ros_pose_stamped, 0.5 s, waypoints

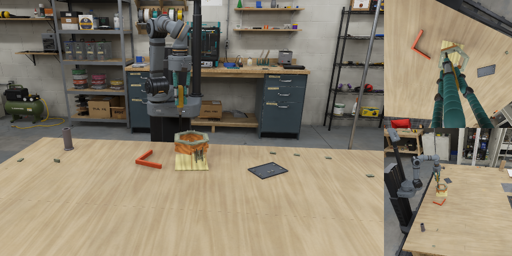R 435 132 281, 1 -1 -100, -88 47 -1, 31. Base. Camera 1678 296 595, -94 -8 -33, -9 100 0
pose: {position: {x: 0.4353, y: 0.1319, z: 0.2812}, orientation: {x: -0.515, y: 0.857, z: -0.005, w: 0.002}}
gripper: {position: 0.0312}
base: {forward: 0.0000, left: 0.0000, turn_left: 0.000}

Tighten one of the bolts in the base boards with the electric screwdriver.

pose: {position: {x: 0.4358, y: 0.1327, z: 0.2790}, orientation: {x: -0.515, y: 0.857, z: -0.003, w: 0.003}}
gripper: {position: 0.0202}
base: {forward: 0.0000, left: 0.0001, turn_left: 0.000}
